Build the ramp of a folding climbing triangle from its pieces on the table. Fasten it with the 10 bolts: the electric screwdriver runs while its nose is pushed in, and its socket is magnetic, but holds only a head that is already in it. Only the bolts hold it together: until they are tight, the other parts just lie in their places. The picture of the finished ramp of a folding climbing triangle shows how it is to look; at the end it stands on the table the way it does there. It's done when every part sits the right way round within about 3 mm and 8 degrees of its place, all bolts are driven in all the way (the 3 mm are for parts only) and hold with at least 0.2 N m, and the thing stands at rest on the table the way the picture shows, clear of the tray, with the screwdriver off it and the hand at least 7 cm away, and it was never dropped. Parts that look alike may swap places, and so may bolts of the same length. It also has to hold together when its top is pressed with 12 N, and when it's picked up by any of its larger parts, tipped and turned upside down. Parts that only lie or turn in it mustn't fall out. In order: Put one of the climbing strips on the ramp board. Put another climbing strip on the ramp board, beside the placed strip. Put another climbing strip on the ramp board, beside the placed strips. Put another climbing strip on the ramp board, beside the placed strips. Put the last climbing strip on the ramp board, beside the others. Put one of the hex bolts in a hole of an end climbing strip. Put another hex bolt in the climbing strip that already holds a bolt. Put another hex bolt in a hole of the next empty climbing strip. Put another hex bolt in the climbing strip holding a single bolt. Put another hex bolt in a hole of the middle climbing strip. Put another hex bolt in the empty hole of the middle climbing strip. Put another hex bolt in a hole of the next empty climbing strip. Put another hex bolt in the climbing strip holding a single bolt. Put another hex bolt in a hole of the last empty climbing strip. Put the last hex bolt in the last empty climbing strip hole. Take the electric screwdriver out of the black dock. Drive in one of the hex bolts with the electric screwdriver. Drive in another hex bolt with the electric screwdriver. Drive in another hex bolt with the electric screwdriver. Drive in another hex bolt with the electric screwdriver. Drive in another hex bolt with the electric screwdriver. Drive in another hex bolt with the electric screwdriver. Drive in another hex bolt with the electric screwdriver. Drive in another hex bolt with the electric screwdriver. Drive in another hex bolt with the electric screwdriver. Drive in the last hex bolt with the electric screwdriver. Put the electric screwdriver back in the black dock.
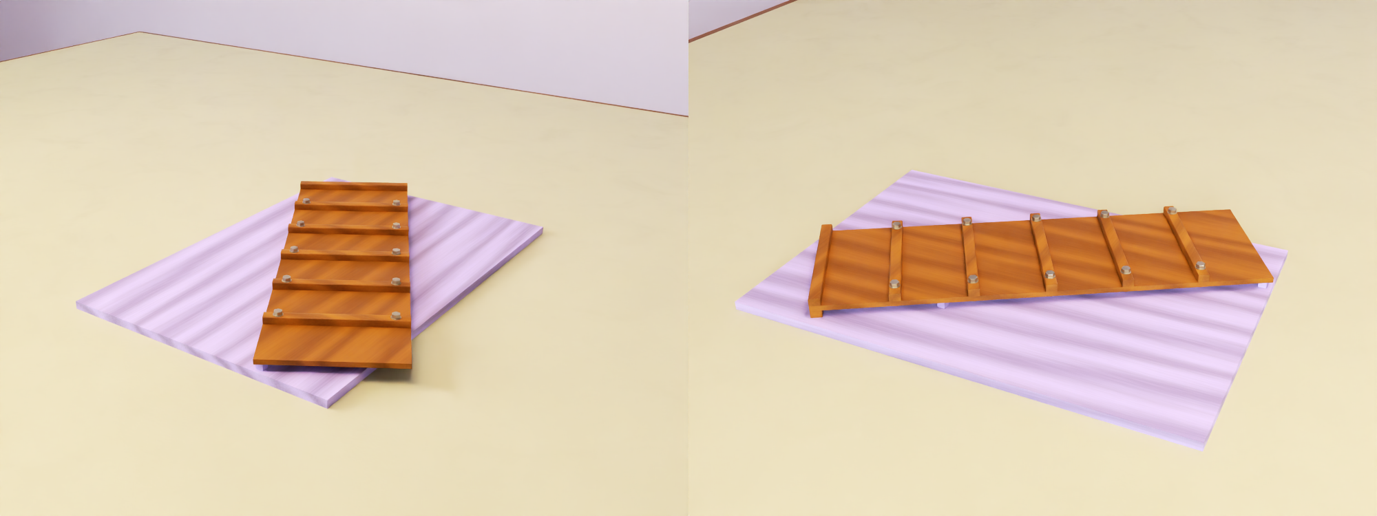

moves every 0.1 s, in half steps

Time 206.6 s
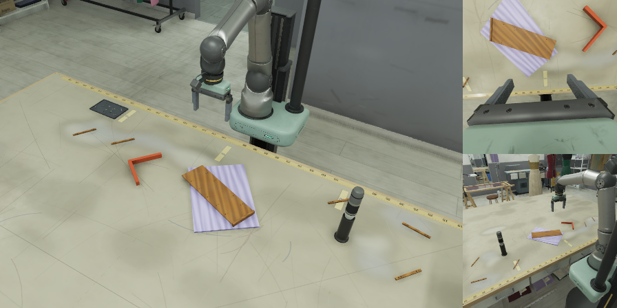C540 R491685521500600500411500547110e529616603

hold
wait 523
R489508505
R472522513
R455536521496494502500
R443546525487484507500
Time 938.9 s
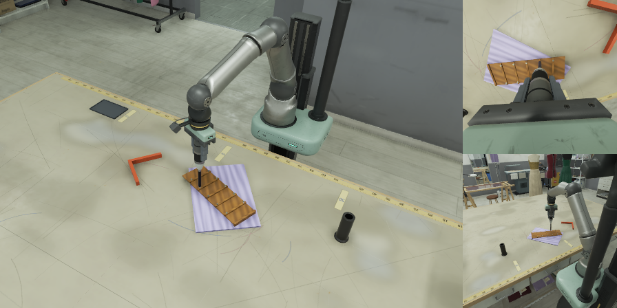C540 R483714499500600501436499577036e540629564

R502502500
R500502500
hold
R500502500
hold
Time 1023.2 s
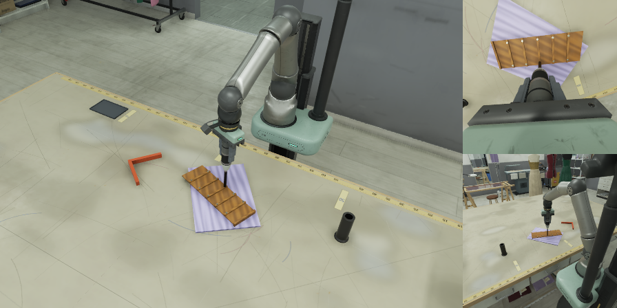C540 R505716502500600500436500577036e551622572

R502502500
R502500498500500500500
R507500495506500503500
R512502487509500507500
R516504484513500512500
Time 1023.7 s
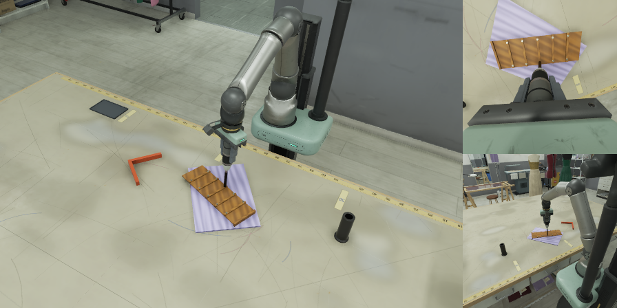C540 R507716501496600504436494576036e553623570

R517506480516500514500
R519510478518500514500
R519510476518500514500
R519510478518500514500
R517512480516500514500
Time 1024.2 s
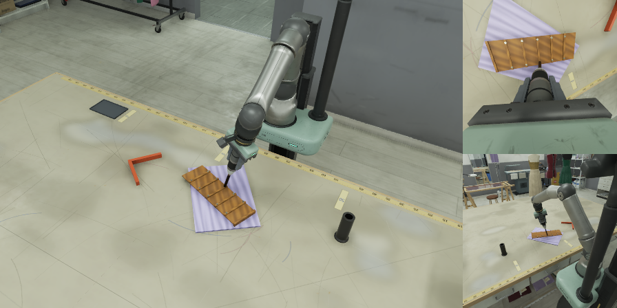C540 R512717495481596522438472573036e558628559

R512510485513500512500
R509508489507500507500
R505504495504500502500
R500500498
R500496502
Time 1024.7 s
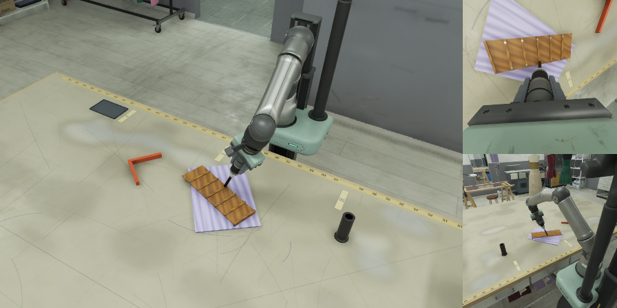C540 R514718492475592529440462570036e560632554

R500494502
R500490500
R500484498500502500500
R500480500494502497500
R500480500489500491500
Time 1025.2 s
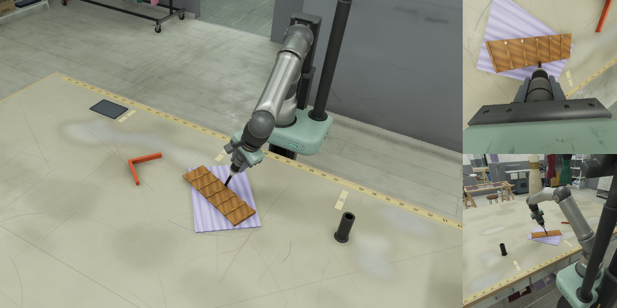C540 R514716492477594527440465572036e560630556

R495482505482500484500
R493488509478500481500
R491490511476500481500
R493492507478500481500
R493494507480500483500
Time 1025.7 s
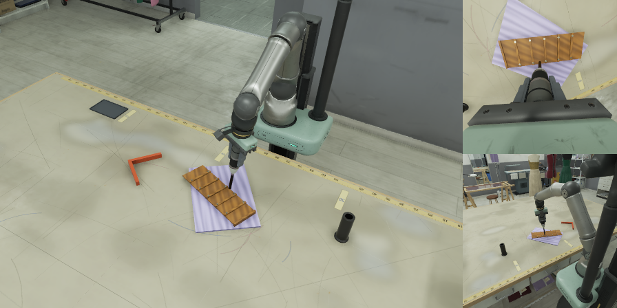C540 R512713494494600507436490576036e555624566

R495496505486500486500
R498496502493500493500
hold
hold
hold
hold
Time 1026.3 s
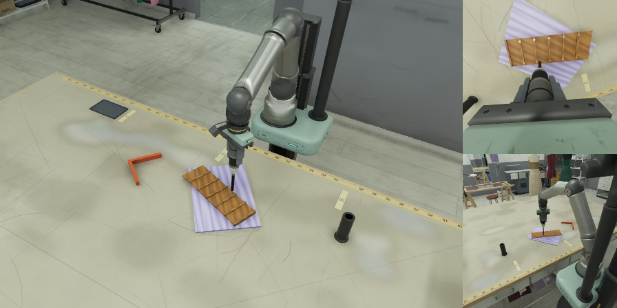C540 R512712495500600501436499577036e553623569

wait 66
R502498496
R507500495
R509500493
R507500493
R505500495
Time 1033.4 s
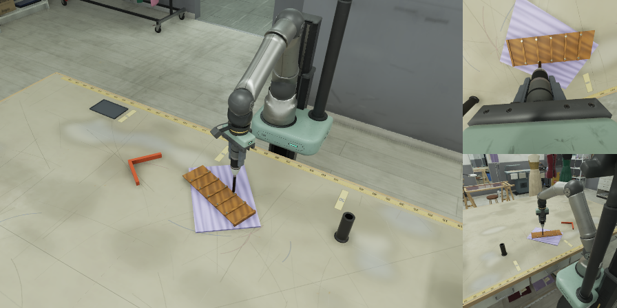C540 R513713493500600501436499577036e553623568

R504502498
R504502500
R502502500
hold
R500500500
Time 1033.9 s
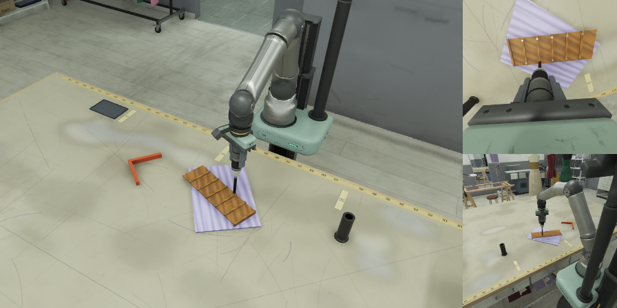C540 R514714493500600500436500577036e553623568

hold
R500502498
hold
hold
R500504500
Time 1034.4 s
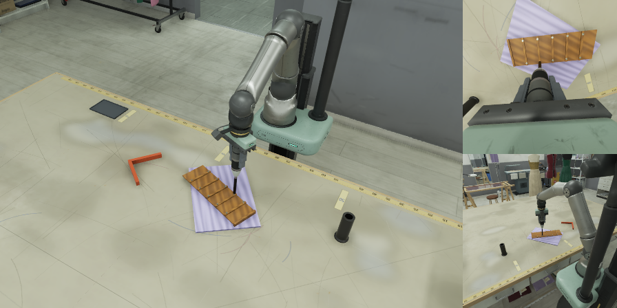C540 R514714493500600501436499577036e553624568

R500504498
R500504498
hold
R500504500
R500506500
hold
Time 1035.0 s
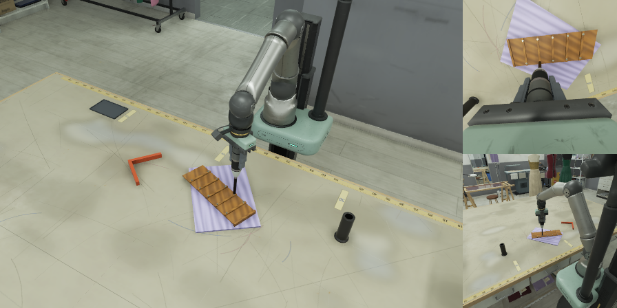C540 R514714492500600501436499577036e553624568

hold
R502504500
hold
hold
R500504500
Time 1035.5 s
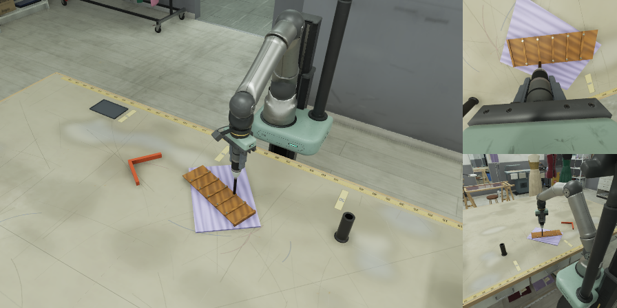C540 R514715492500600501436499577036e553624567

hold
hold
R500506500
hold
hold
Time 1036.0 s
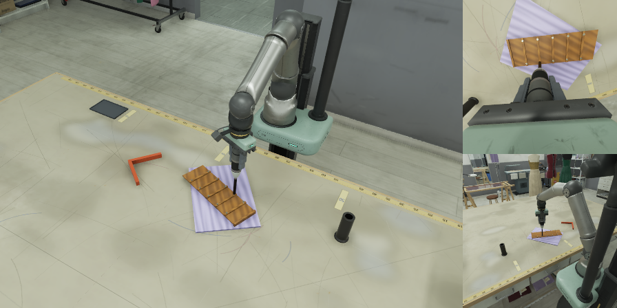C540 R514715492500600500436499577036e553624567

hold
hold
R500506500
hold
hold
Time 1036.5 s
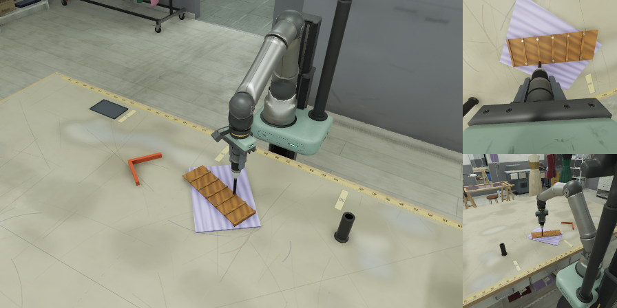C540 R514715492500600501436499577036e553624567

R500506500
hold
hold
R500506500
hold
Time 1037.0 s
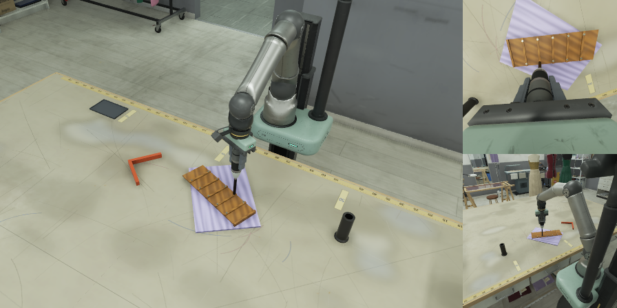C540 R514715492500600500436499577036e553624567

R500506500
hold
hold
R500506500
hold
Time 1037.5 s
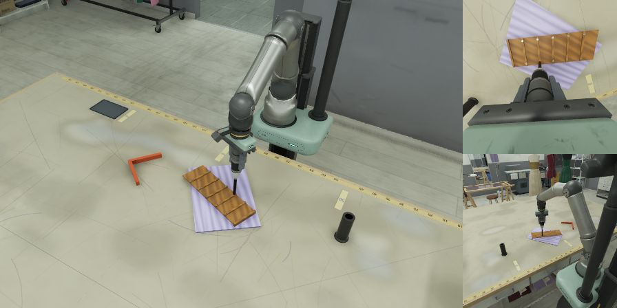C540 R514716492500600500436500577036e553624567

hold
R500506500
hold
R500508500
hold
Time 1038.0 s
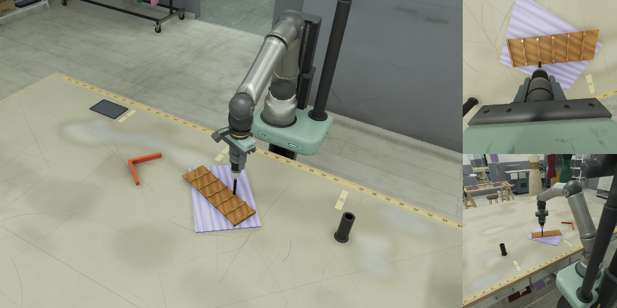C540 R514716492500600500436500577036e553624567

hold
hold
hold
hold
R500508502
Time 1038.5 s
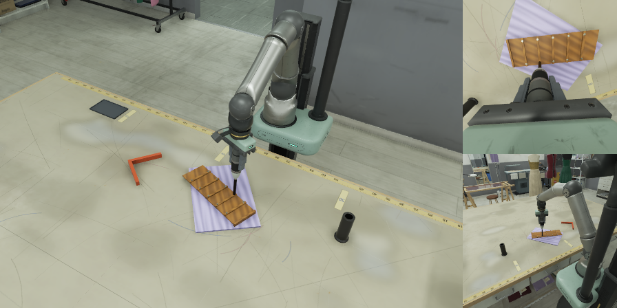C540 R514716492500600500436500577036e553624567

hold
hold
hold
R500508500
hold
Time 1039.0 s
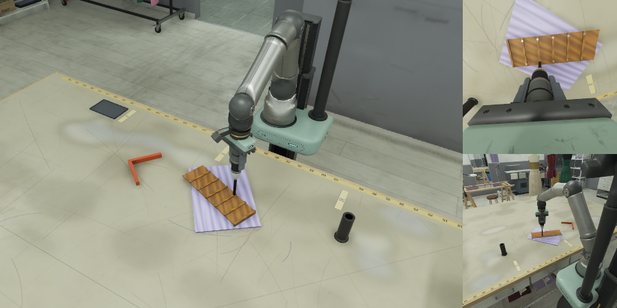C540 R514716493500600500436500577036e553624567

hold
hold
R500506500500500498500
hold
hold
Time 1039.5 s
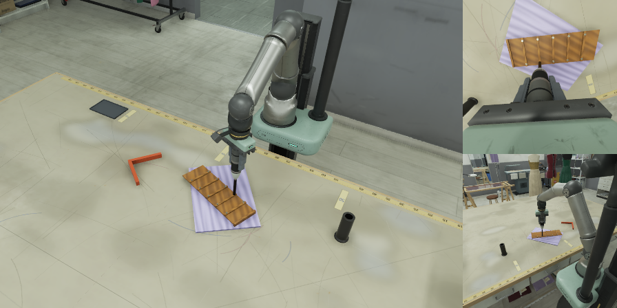C540 R514716493500600500436500577036e553624567

R502506500500500500500
hold
hold
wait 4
R500504500
R500500500
